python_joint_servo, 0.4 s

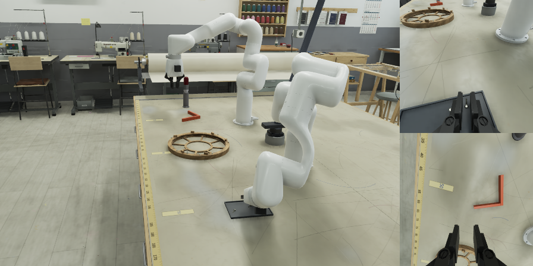R joints 27 -12 -39 126 -8 63 68, 469 -431 231, 0 0 -100, -97 -25 0, 24. L joints -67 37 16 111 11 85 -161, 317 546 30, -22 -79 -58, -96 27 0, 12. Camera 728 1462 645, -20 -91 -35, -98 21 2
right.servo_j([0.473, -0.208, -0.674, 2.206, -0.142, 1.102, 1.188])
right.gripper.move(0.024)
left.servo_j([-1.173, 0.646, 0.273, 1.933, 0.184, 1.479, -2.817])
left.gripper.move(0.012)

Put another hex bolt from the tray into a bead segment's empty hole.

left.servo_j([-1.172, 0.648, 0.273, 1.934, 0.183, 1.477, -2.817])
left.gripper.move(0.000)
